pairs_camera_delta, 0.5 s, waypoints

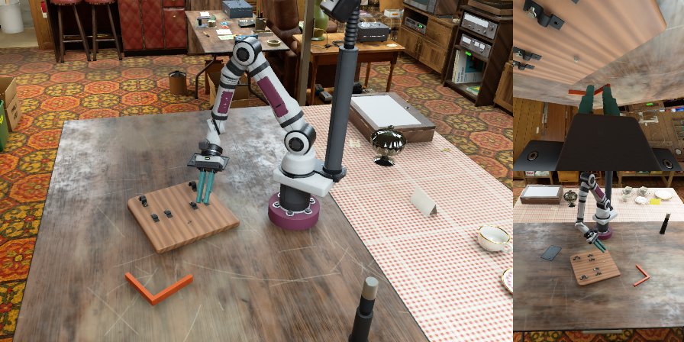R -167 88 1427, -15 95 -26, 95 6 -32, 13. Camera 932, 3 -85 -52

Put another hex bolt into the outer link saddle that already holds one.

position x=-28 y=+27 z=+36 rotation rx=-8.5 ry=+2.4 rz=+15.6
